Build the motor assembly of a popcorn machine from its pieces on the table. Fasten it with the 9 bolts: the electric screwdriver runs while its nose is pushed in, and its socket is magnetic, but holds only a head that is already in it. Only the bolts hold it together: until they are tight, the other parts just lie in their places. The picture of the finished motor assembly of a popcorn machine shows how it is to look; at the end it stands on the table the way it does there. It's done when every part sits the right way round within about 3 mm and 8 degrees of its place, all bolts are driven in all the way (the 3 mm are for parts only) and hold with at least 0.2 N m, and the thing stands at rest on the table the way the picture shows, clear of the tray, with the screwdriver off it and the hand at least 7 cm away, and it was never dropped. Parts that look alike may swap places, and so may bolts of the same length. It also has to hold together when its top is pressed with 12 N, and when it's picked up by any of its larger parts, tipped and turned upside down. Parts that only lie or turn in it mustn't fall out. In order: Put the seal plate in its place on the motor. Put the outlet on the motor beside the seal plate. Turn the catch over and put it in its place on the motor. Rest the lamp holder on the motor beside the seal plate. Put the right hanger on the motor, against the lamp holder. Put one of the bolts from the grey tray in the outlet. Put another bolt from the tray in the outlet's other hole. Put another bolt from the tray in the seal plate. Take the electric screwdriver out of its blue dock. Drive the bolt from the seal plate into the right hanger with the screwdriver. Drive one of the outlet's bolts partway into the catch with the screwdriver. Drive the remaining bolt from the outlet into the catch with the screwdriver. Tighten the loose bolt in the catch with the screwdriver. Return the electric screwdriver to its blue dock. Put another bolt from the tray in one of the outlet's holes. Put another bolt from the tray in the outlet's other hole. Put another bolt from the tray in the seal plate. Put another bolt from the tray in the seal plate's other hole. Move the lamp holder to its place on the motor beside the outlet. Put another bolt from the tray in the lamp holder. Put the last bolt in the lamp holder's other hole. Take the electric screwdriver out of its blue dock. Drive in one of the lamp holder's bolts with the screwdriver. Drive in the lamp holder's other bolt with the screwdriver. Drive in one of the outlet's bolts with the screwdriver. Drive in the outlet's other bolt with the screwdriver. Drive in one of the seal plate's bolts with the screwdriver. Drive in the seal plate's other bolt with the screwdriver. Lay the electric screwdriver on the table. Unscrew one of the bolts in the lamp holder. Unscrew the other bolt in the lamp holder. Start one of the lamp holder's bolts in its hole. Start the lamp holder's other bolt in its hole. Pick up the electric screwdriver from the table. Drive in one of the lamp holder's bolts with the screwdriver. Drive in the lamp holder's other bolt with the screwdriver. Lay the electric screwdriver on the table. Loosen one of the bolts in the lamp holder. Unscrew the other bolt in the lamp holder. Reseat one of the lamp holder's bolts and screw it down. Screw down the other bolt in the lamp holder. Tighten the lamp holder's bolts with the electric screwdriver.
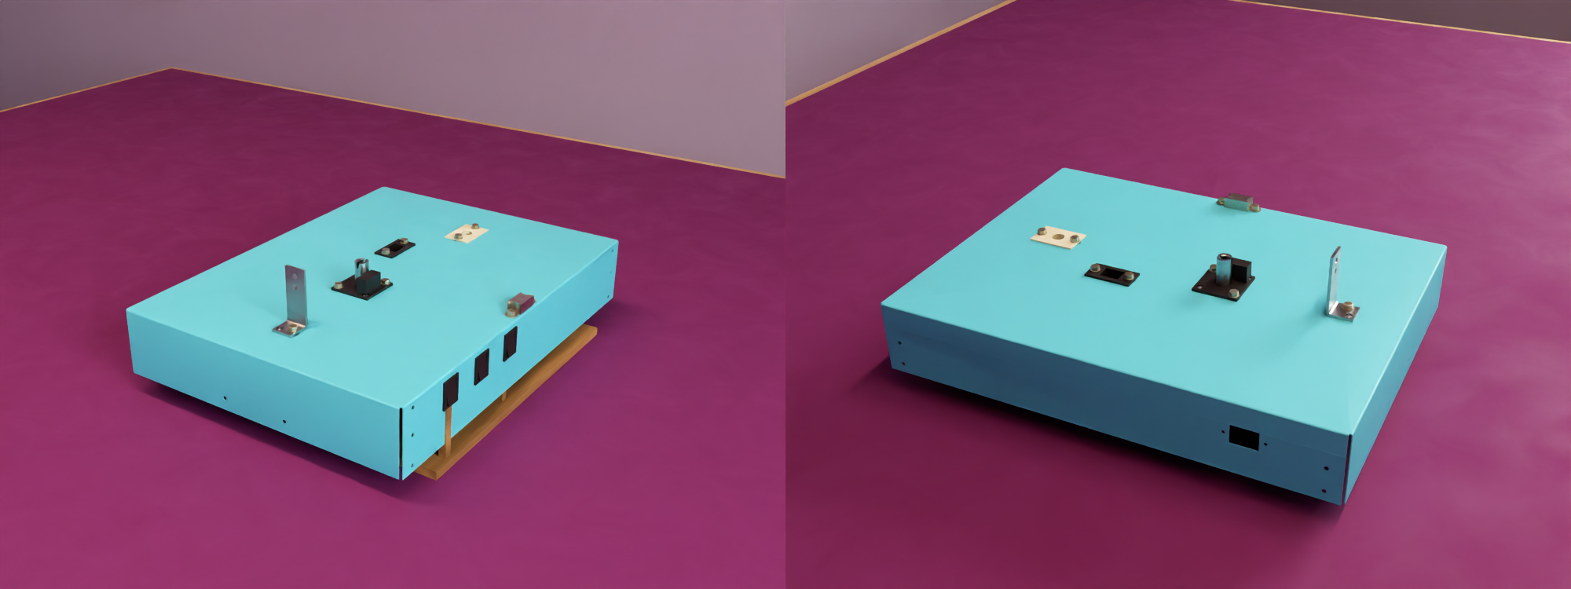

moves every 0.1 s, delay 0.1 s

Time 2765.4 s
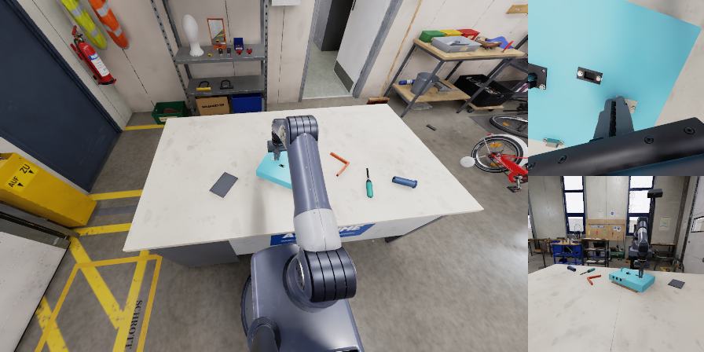C554 R513695423499600500402499478005e521588354 E494554

R500499499500451500500
R501499499500450500500
R500499499500450500500
R500499499500450500500
R500500499500450500500
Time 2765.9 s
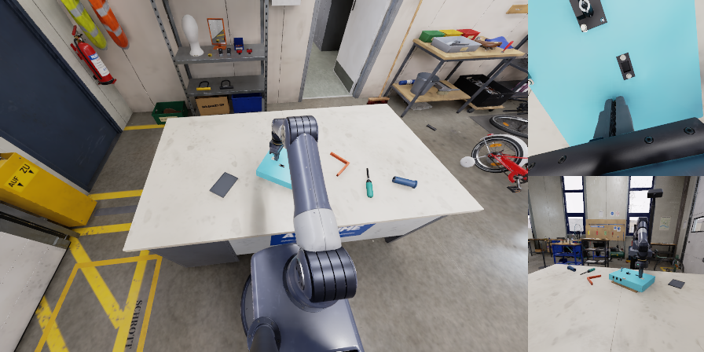C554 R513695423499600499461499408005e521588354 E494554

R500500499500451500500
R500500499500451500500
R500500499500451500500
R500500499500450500500
R500500499500450500500
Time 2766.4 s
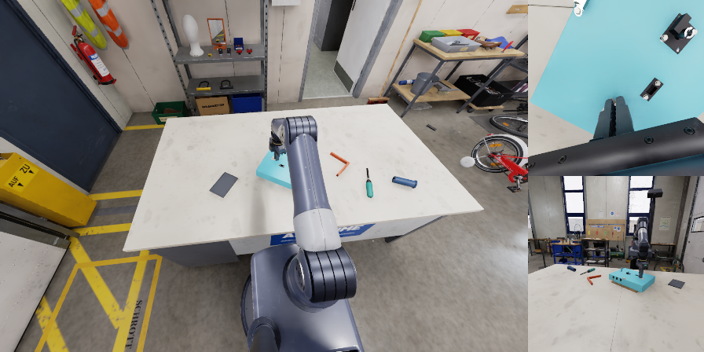C554 R513695423500600499552499415005e521588354 E494554

R501500499500450501500
R501500499500457501500
R501500499500476500500
hold
hold
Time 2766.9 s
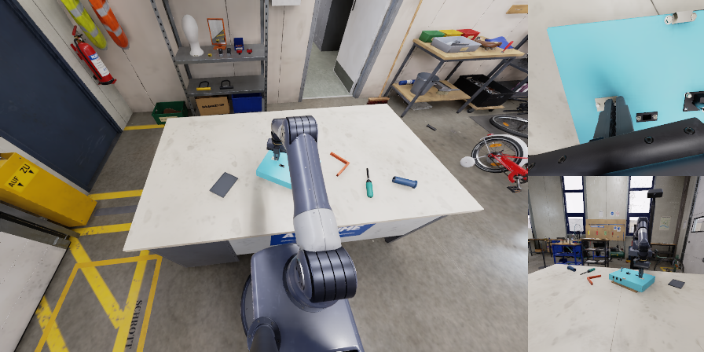C554 R513695423501600499597499478005e521588354 E494554

hold
hold
hold
hold
R501500499500500500515
